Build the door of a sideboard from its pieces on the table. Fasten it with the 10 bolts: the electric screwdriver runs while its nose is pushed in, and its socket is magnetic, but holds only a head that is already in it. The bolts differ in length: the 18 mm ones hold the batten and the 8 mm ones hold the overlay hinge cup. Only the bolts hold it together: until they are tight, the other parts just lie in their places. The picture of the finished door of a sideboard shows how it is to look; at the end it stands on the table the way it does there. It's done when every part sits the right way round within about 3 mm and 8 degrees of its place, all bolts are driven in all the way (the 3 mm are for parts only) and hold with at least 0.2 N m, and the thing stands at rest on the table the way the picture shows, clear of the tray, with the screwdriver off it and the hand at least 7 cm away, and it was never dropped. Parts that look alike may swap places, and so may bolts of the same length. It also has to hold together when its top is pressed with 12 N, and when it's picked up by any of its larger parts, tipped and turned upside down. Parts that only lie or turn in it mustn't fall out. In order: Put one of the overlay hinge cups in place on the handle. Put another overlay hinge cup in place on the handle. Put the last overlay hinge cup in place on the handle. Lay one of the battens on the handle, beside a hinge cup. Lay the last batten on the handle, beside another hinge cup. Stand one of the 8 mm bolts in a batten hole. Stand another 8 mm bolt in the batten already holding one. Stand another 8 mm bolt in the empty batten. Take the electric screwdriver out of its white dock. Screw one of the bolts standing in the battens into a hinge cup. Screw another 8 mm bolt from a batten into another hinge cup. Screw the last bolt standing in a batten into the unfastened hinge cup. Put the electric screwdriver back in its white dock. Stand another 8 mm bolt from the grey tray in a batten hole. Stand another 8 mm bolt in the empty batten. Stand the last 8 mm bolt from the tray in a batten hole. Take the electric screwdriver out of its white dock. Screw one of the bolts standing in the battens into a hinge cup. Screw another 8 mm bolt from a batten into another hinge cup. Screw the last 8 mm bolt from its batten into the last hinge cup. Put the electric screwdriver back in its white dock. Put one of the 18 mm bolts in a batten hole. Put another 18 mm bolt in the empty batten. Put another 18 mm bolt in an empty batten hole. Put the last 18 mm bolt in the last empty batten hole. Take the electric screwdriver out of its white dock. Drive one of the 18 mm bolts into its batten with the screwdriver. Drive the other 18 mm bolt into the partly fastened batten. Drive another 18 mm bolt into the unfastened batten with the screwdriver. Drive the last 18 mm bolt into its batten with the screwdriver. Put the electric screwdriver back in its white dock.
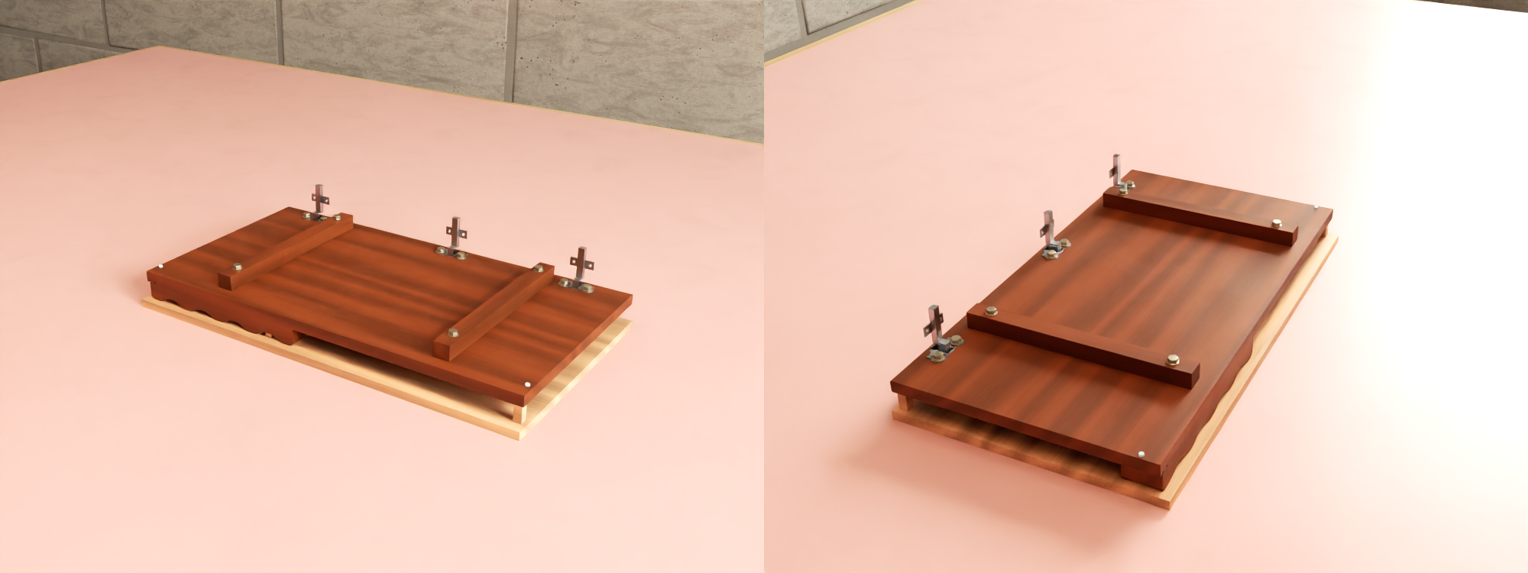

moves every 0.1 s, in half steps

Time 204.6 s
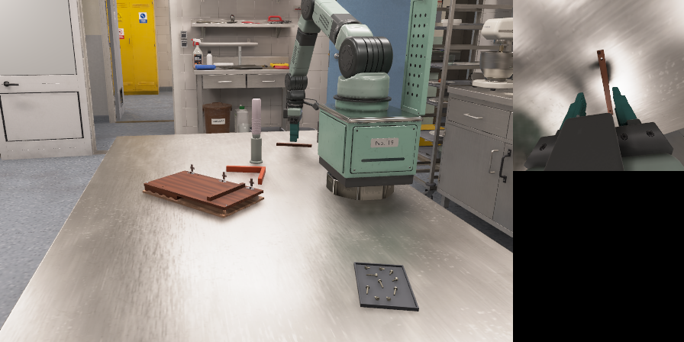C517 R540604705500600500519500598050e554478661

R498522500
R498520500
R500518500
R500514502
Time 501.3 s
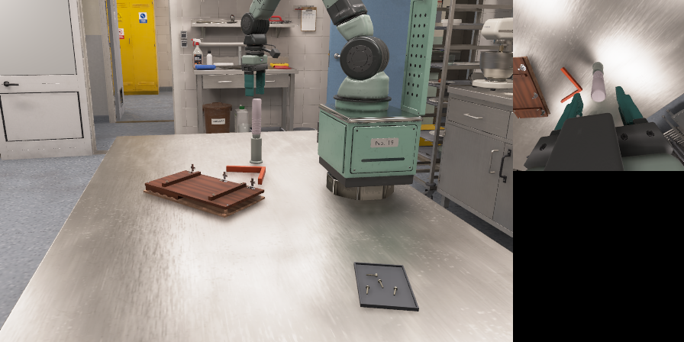C517 R500551649500600500550500587062e539436604

R502506498
R506512494500498500494
R508520492500498500496
R508526494
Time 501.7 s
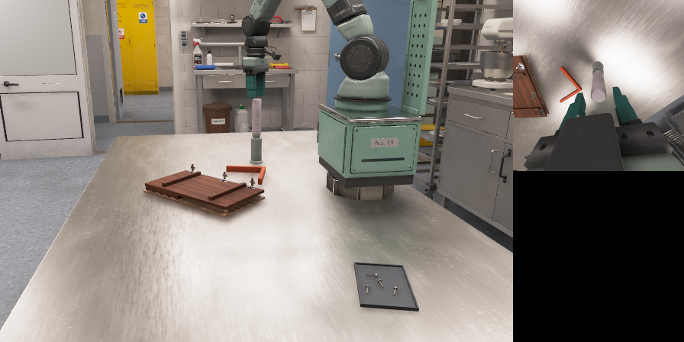C517 R501553648500600500549500587052e538436604

R506536496
R504542498
R500546500
R500548500
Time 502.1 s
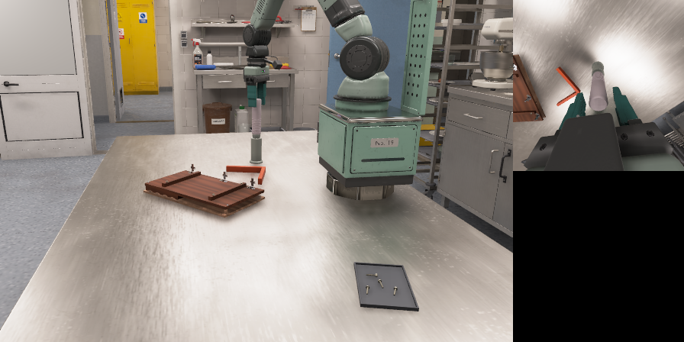C517 R502561648500600500549500587052e534439608

R500544500
R500538500
R500528500
R500518500
